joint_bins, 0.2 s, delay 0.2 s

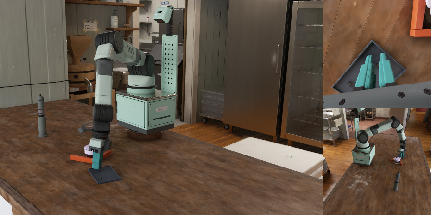R joints -26 64 13 87 -36 34 -63, 460 245 28, 8 -11 -99, -82 -57 0, 13. Camera 1214 1442 597, -66 -71 -23, -74 68 1

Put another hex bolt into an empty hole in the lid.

128 128 128 128 128 128 128 36
